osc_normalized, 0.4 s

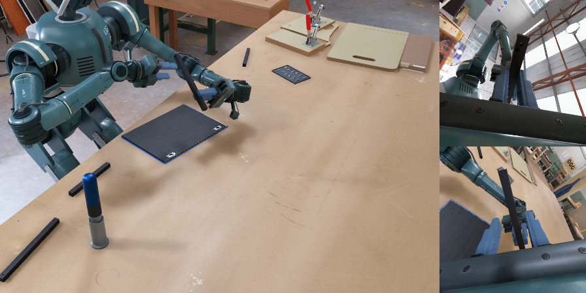R 404 28 251, 32 90 -30, 58 7 81, 40. L 501 55 178, -32 -90 29, 57 5 82, 14. Base. Camera 1249 -1188 991, -39 72 -58, 87 48 2

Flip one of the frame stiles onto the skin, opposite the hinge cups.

[-0.002, 0.003, 0.005, 0.000, 0.000, 0.000, 0.28, 0.009, -0.007, 0.001, 0.000, 0.000, 0.000, 1.00, 0.000, 0.000, 0.000]
